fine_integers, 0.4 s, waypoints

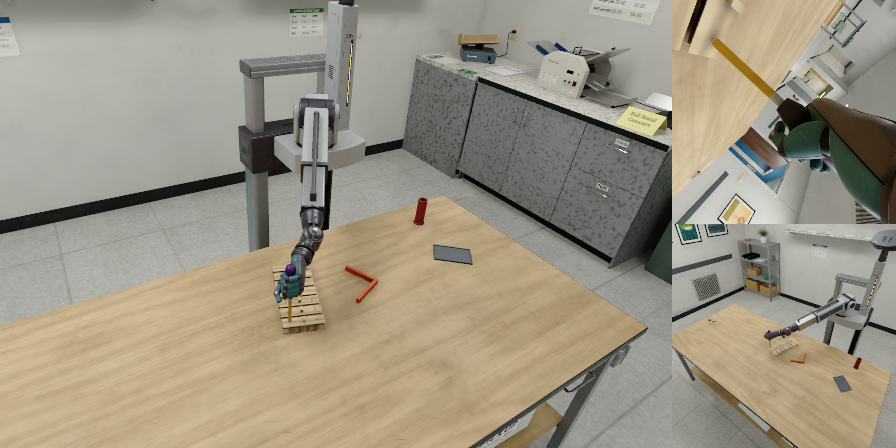R 703 -506 935, 5 -99 -10, 98 7 -20, 0, tips 36 65 102, 19 31 74, 5 29 74, -9 26 68, -20 28 66. Base. Camera 1592 -908 1815, -69 47 -55, 52 85 6
70270,-50599,93489,11268,14538,-12659,0,3593,6530,10180,1935,3143,7352,540,2894,7389,-862,2584,6835,-1984,2774,6622,0,0,0

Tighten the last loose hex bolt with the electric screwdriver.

70162,-50609,93251,11302,14578,-12629,0,3407,6857,10017,2066,3035,6842,540,2872,7369,-840,2584,6333,-1786,2877,5224,-3,14,0
